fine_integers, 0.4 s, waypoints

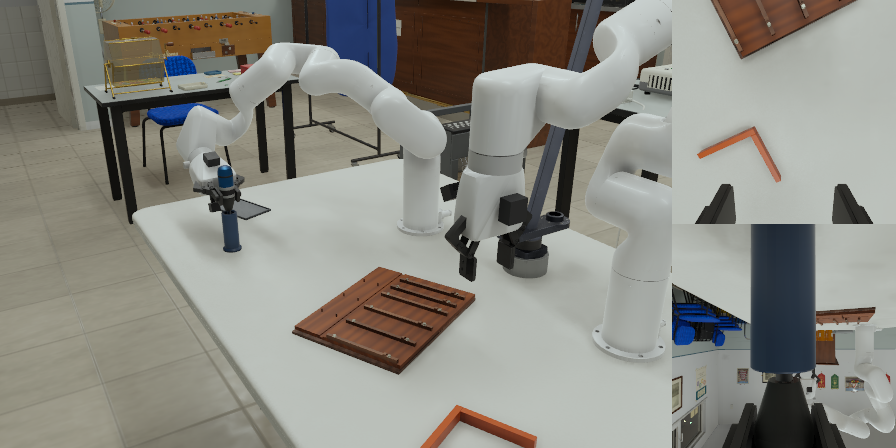R 543 -478 147, -3 97 -26, -100 -3 0, 37. L 399 306 251, -1 -2 -100, -100 0 1, 66. Camera 1018 978 688, -44 -81 -39, -88 48 -3
54286,-47824,14696,-14207,13836,10927,3703,39903,30606,25114,22065,-22104,147,6628

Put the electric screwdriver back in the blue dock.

54273,-47803,13791,-14210,13832,10913,0,39891,30605,25118,22066,-22111,133,6627
